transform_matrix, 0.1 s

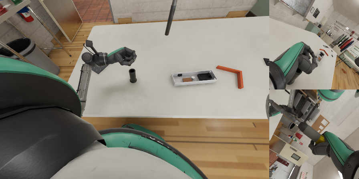R 442 121 512, 57 82 -8, -82 57 -9, 0, tips 35 61 104, 20 35 71, 6 35 71, -9 30 66, -22 29 64. L 420 188 182, -3 -97 -24, -99 6 -10, 0, tips 18 -39 106, 19 -52 108, 7 -43 70, -10 -40 63, -21 -40 57. Base. Head 26 54. Camera 124 31 502, 41 25 -88, 43 -90 -6
right matrix: 0.035 -0.819 0.572 0.442 -0.116 0.565 0.817 0.121 -0.993 -0.095 -0.075 0.512; gripper: 0.000; thumb: 0.035 0.061 0.104; index: 0.020 0.035 0.071; middle: 0.006 0.035 0.071; ring: -0.009 0.030 0.066; little: -0.022 0.029 0.064
left matrix: -0.108 -0.994 -0.034 0.420 -0.238 0.059 -0.969 0.188 0.965 -0.097 -0.243 0.182; gripper: 0.000; thumb: 0.018 -0.039 0.106; index: 0.019 -0.052 0.108; middle: 0.007 -0.043 0.070; ring: -0.010 -0.040 0.063; little: -0.021 -0.040 0.057
base: 0.000 0.000 0.000
head: 0.446 0.941

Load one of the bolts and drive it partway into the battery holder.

right matrix: 0.032 -0.820 0.572 0.441 -0.121 0.565 0.816 0.121 -0.992 -0.095 -0.081 0.513; thumb: 0.034 0.063 0.103; index: 0.021 0.044 0.057; middle: 0.005 0.043 0.056; ring: -0.011 0.040 0.053; little: -0.022 0.039 0.047
left matrix: -0.077 -0.995 -0.056 0.416 -0.069 0.062 -0.996 0.148 0.995 -0.073 -0.073 0.199; thumb: 0.018 -0.041 0.106; index: 0.019 -0.051 0.108
